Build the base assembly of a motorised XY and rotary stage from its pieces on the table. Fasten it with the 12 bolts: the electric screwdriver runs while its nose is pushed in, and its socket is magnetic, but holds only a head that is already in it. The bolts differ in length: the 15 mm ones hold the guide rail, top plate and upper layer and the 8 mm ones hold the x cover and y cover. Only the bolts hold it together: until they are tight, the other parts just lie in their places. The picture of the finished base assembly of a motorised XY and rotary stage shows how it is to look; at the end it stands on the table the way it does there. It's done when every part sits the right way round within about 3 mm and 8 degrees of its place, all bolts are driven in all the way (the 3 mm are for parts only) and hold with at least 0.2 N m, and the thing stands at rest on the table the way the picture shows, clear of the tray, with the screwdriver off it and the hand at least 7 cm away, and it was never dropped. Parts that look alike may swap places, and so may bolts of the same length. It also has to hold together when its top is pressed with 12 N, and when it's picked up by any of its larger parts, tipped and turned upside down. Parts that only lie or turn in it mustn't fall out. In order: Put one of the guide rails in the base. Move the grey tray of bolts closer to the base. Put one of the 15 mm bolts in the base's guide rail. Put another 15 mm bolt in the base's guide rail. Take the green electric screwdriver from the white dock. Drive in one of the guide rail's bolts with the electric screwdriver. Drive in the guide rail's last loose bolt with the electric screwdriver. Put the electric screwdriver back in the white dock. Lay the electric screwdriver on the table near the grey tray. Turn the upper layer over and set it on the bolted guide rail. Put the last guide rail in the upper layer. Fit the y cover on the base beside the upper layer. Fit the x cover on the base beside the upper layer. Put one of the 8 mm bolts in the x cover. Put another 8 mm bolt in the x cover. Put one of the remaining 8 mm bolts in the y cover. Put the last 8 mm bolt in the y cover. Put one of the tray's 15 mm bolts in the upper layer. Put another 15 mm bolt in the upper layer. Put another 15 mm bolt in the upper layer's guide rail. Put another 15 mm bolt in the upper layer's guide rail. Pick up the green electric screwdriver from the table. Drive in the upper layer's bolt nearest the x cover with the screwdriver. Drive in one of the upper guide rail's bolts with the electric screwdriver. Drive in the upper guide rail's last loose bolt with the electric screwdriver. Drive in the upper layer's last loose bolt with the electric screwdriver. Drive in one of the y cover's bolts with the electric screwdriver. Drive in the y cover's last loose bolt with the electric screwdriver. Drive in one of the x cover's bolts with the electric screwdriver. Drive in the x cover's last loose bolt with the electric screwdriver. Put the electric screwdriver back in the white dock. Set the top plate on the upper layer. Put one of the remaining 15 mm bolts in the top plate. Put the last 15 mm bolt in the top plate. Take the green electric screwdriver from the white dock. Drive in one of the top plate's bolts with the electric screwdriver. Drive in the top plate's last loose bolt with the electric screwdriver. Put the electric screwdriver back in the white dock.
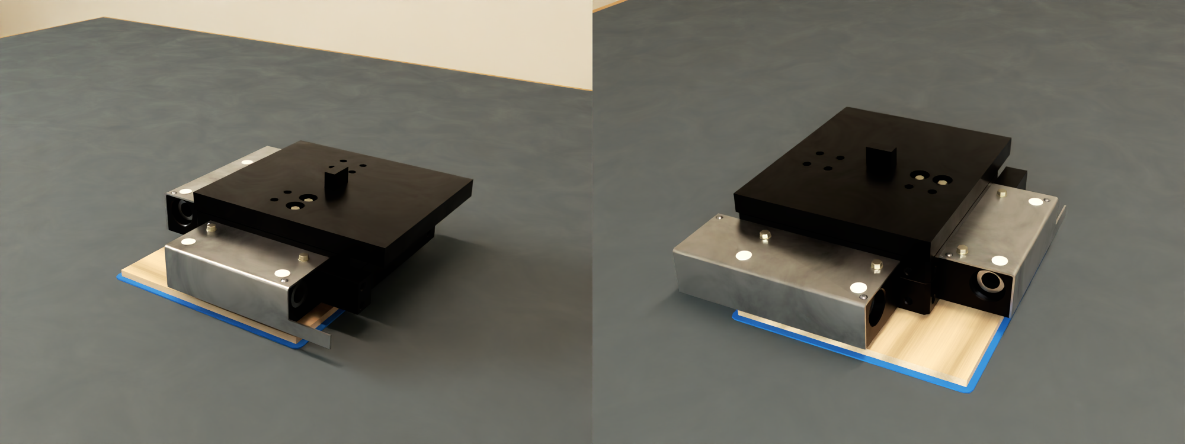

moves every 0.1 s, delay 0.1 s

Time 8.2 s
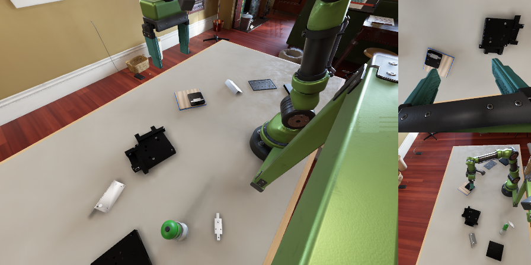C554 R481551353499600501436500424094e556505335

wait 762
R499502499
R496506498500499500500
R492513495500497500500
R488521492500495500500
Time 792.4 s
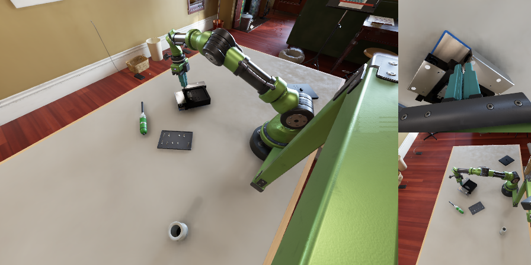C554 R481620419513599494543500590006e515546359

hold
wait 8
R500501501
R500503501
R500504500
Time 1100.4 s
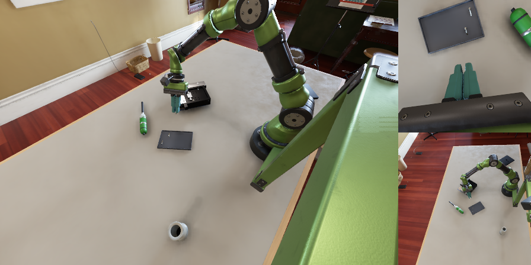C554 R475617366492591459402499518006e533522355

R514495523518500496500
R514496523518500496500
R514496523518500497500
R513497524518500497500
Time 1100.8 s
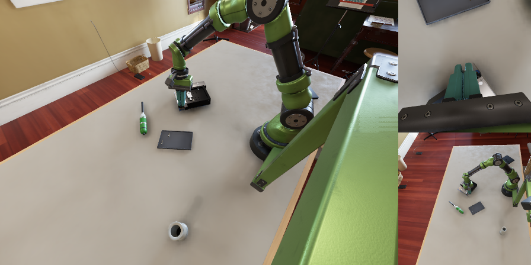C554 R481615376497599486402499517006e537517348

R513498524519500496500
R514501523518500496500
R513503522517500497500
R510506518514500497500
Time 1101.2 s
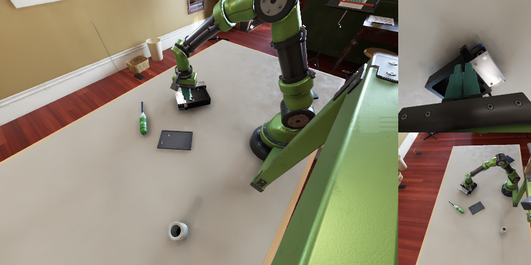C554 R487614386502599513402499517006e539514342

R507508513510500498500
R504509508506500499500
R502508503503500499500
R501505501
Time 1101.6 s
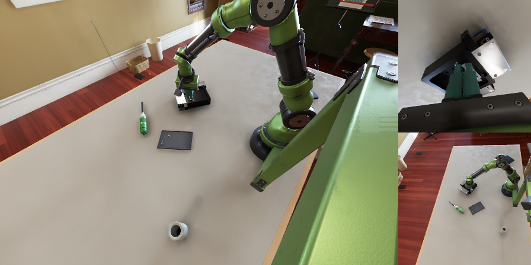C554 R490618391504596526402500517006e537515339

R500503500
hold
hold
hold
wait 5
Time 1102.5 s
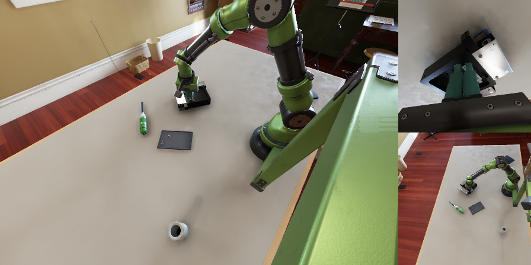C554 R490619391505596527402500517006e536515339

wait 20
R501501500
hold
R501501500
R500501500
hold
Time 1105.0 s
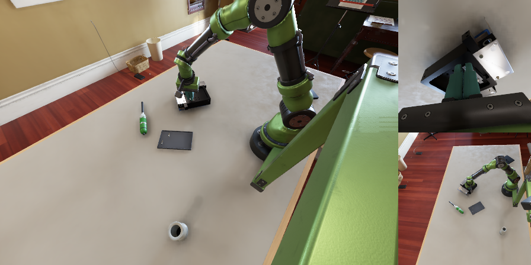C554 R490619391505596527402500517006e536515339

hold
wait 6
R500502500
R500504500
R500504500
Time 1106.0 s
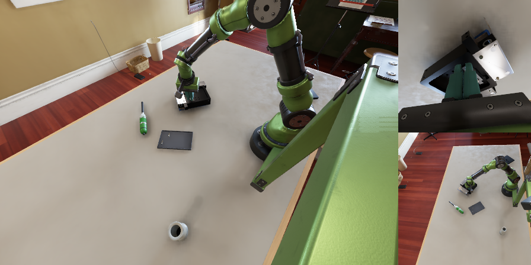C554 R490620391505596527402500517006e535516339

hold
hold
hold
hold
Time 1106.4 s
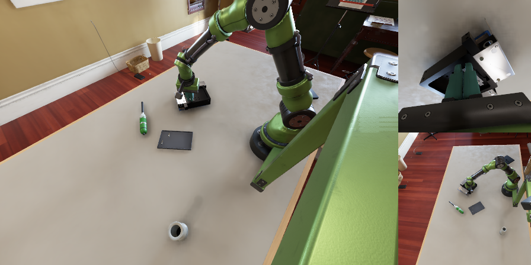C554 R490621391505596527402500517006e535516339

hold
hold
hold
R500500500500500500514
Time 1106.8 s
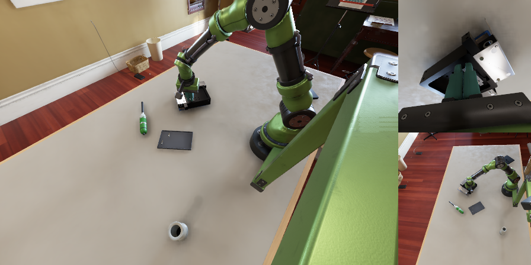C554 R490621391505596527402500517006e535516339

R500500500500500500504
hold
hold
hold
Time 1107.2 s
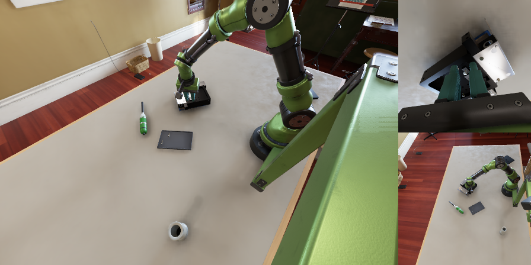C554 R490621391505596527402500517020e535516339

hold
hold
hold
hold
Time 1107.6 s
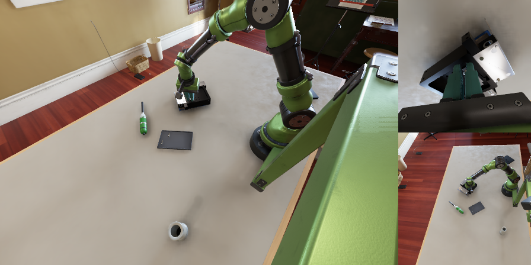C554 R490621391505596527402500517010e535516339

hold
hold
hold
hold
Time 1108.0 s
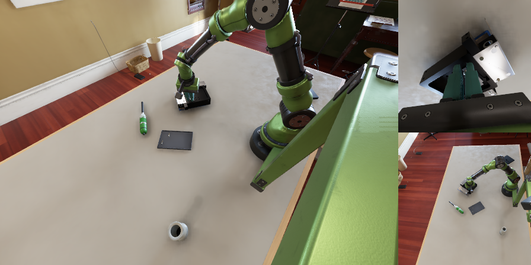C554 R490621391505596527402500517010e535516339

hold
hold
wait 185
R500499500
R500498500
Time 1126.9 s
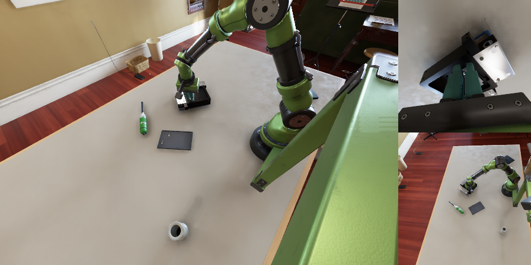C554 R490621391505596527402500517010e535516339

R500496500
R500492500
R499489499
R497487497501499500500
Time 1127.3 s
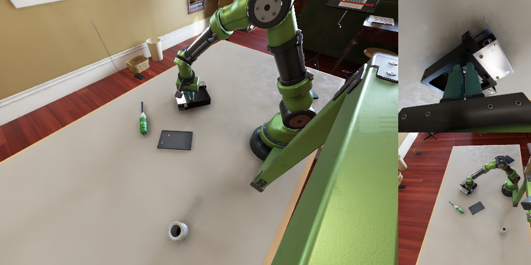C554 R490619391505596527402500517010e536515339

R492486494502498501500
R484487489502496501500
R476489484503494501540
R468493479505493501540
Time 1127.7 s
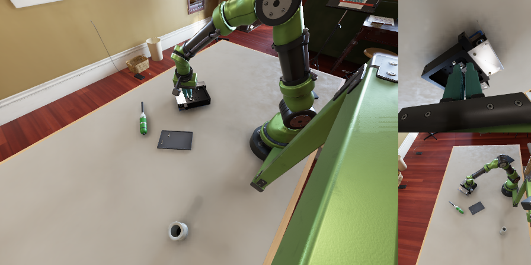C554 R486613389503596529401499514010e538514336

R464498476505492501540
R463501475505491501540
R462503474506491501536
R462504474506491500500
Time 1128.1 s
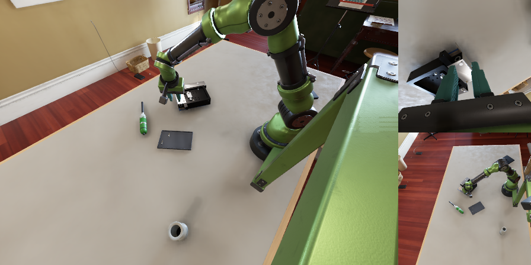C554 R471611378497593536400497502034e533517331

R463506474506491500500
R463508474506491501500
R463509475506492501500
R463511476506492500500
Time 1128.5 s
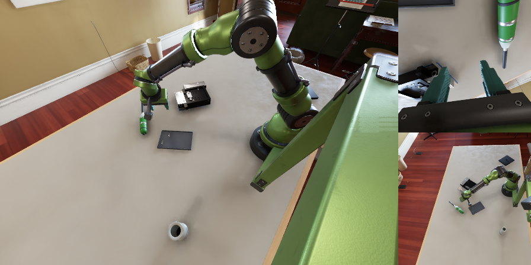C554 R454614367492589544401497488056e524524324

R465513477506492500500
R471514479506493500500
R477512483504495501500
R485510489503496501500
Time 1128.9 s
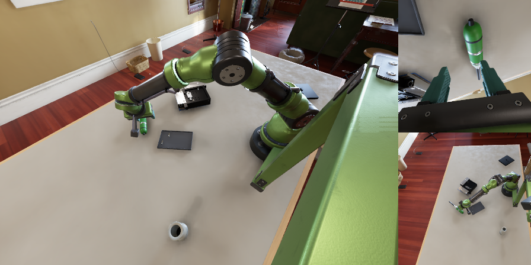C554 R439619357487585551403499477056e515535317

R492507494
R497503498
hold
hold
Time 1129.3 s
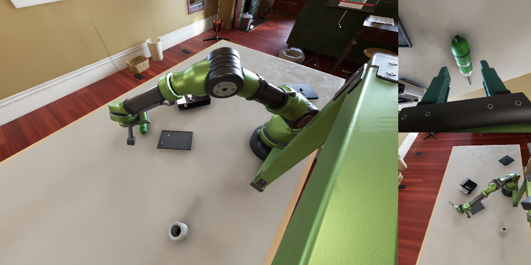C554 R435622353485584553404499473056e513540315

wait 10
R500501500
R499504502
R498508505500500499500
R498513508
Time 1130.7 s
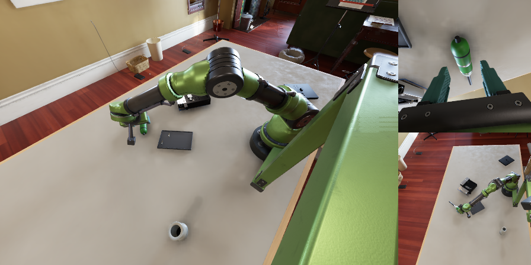C554 R435623354484584553404499473056e513540315

R498517509
R497515509
R498512507
R499508504
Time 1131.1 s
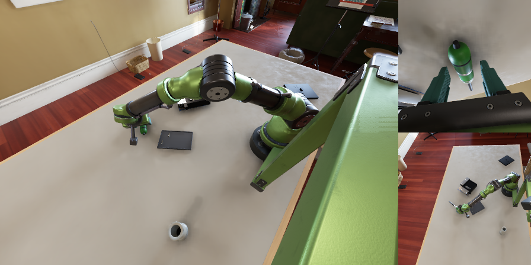C554 R434629357485584553404500473056e510544317

R499504502500500500460
R499501501500500500460
R500500501500500500460
hold
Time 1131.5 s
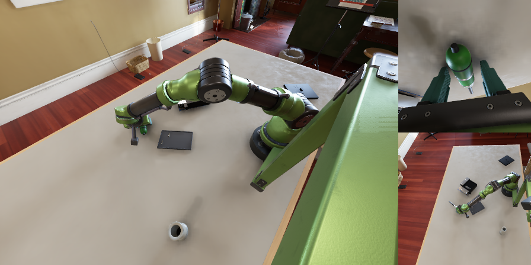C554 R434631359485584553404500474056e509546318

R500500500500500500460
R500500500500500500465
hold
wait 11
Re500501496
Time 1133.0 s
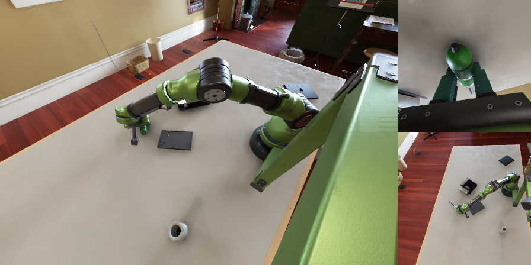C554 R434631359485584553404500474031e509546318

hold
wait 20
R500498500
R500496500
R500490500
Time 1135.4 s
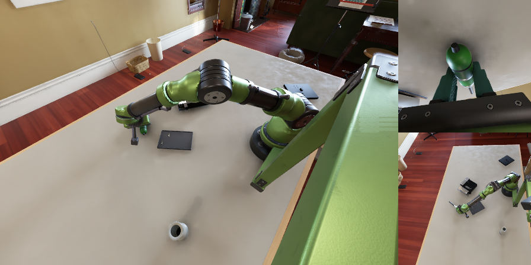C554 R434631359486584552404500474031e509546317

R499485500
R501479501500500501500
R503475503499501502500
R506472506496503504500
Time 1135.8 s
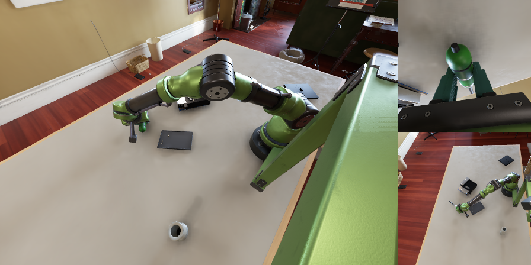C554 R434626359485584552404499474031e511542317

R511472510494505506500
R515472513491506508500
R518474516489507510500
R520477518488508511500
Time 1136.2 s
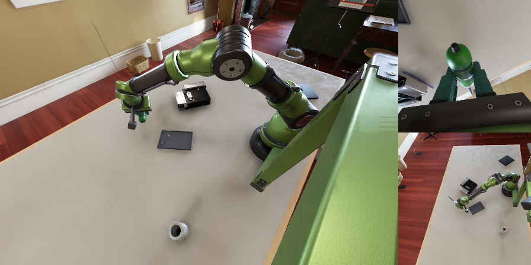C554 R438614363481587545403488480031e518531321

R520480518488508511500
R519482518487508510500
R519483517487508509500
R520483518487508509500
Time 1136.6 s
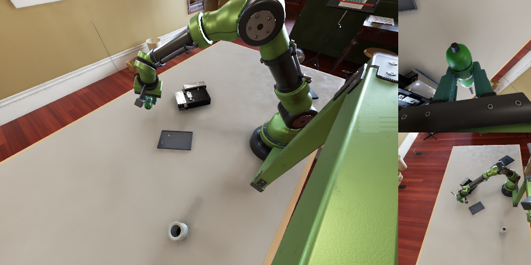C554 R447605371470590530405470496031e530518331

R520484518486508509500
R520484518486509508500
R520484518486509508500
R520485518486508508500
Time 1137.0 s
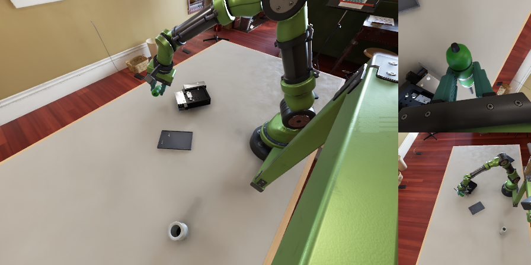C554 R456598379461591516410459516031e542512340

R521485518486508507500
R521485517485508507500
R521485518485508506500
R520485518485507506500
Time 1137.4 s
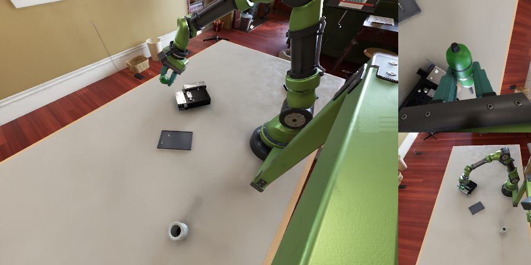C554 R465591387452588501419455537031e551509346

R519486518484507506500
R519486518484508505500
R520487519484507505500
R521488519484507505500
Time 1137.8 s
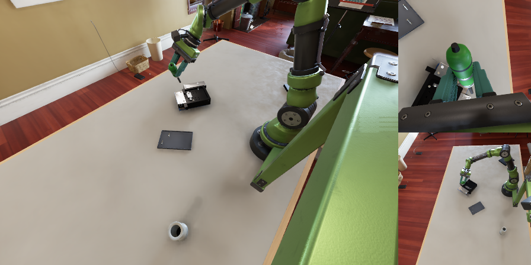C554 R474585395444582486428460556031e556508351

R521488519483507504500
R521489518483506503500
R520490519483506503500
R520492519483506503500
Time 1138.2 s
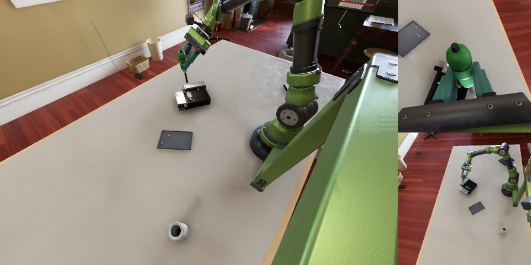C554 R484580403437572472436472572031e558510357

R521494518483505503500
R520497517484505502500
R517501515486504502500
R513503511489503502500
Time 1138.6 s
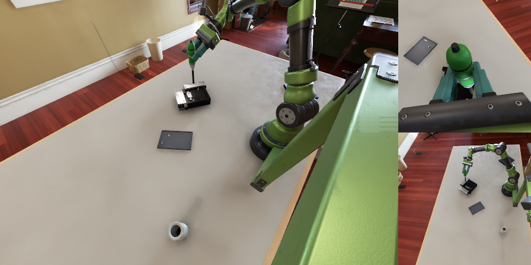C554 R493577411431561460444490582031e559514367

R508503507493502501500
R504502504497501500500
R501501501499500500500
hold
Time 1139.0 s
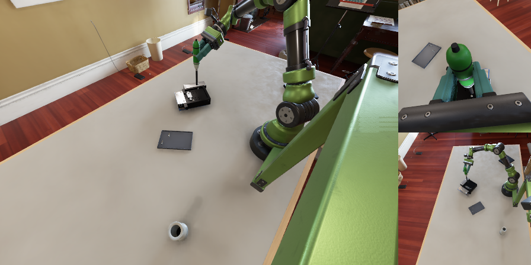C554 R497579415429555456447499585031e560517372

hold
hold
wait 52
R500500501499500500500
R500501502498500499500
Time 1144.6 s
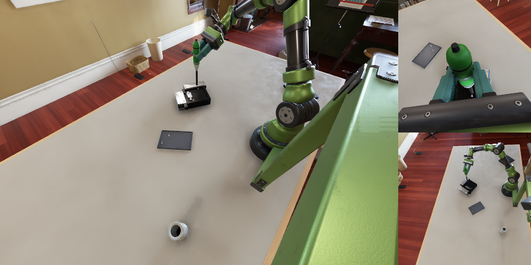C554 R497579415429555456446499584031e560518372

R499502504497500498500
R498505506495500497500
R498507508494500496500
R498507507495500497500
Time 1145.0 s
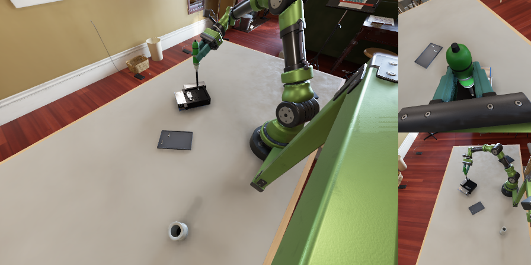C554 R496581417431555452446506584031e559520375

R498506506496500497500
R499504504497500498500
R500503501
R500502500
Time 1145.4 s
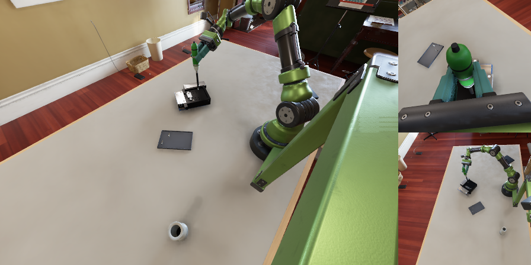C554 R495583419434555449447513584031e557524379

R500501500
hold
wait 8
R500501500
hold
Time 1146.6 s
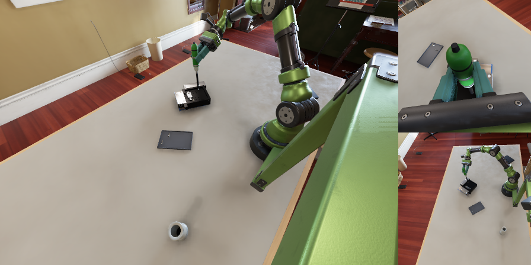C554 R495584419434555449447513584031e557525379

R500502500
hold
R500502500
R501502500
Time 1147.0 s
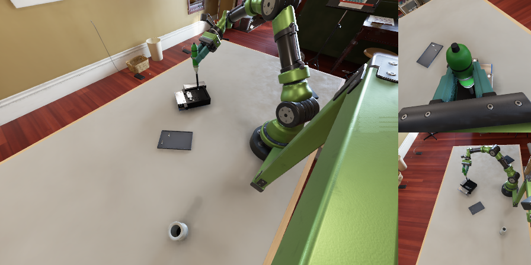C554 R495584419433555449447513584031e557525380

R501502499501500501500
R502502497502500501500
R503502495504500501500
R504502493505500502500
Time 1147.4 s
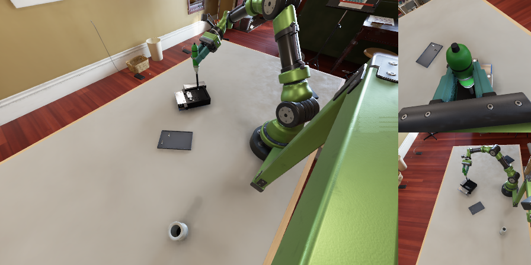C554 R496584418433555450447511584031e557524379

R504501492505500503500
R504501492505500503500
R503501493504500503500
R503501495503500502500
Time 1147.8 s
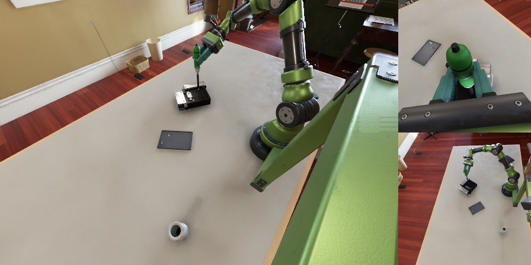C554 R498584415430556455447501585031e559519374

hold
hold
hold
hold
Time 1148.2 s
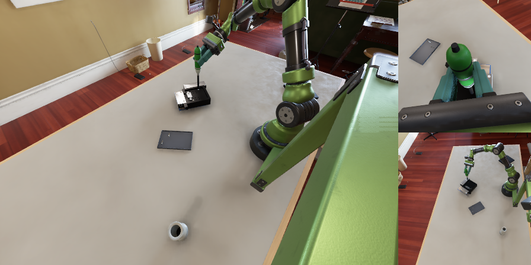C554 R498585414430556456447499585031e560518373

hold
R500501500
R500503500
R500505500
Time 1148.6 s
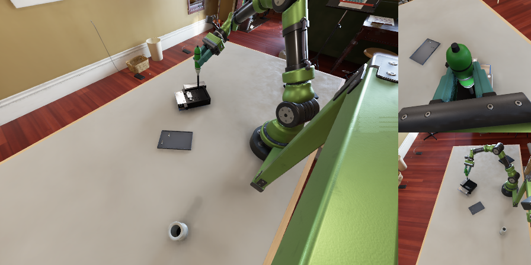C554 R498585414429556456447499585031e560518373

R501506500
hold
hold
R500504500
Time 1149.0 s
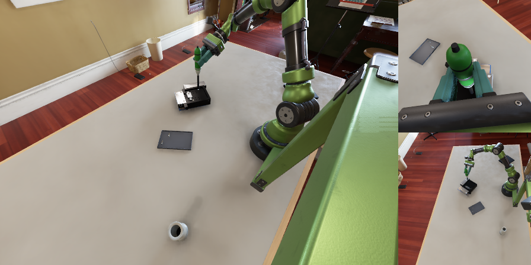C554 R498585414429555456447499585031e560519373

R500505500
hold
hold
hold
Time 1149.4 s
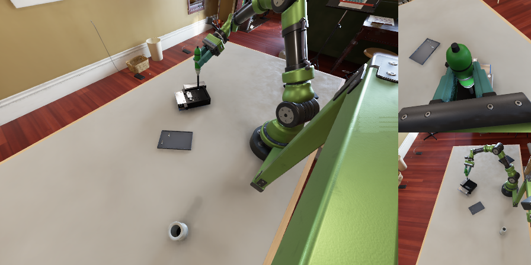C554 R498586414429555456447499585031e560519374

hold
hold
hold
R500504499
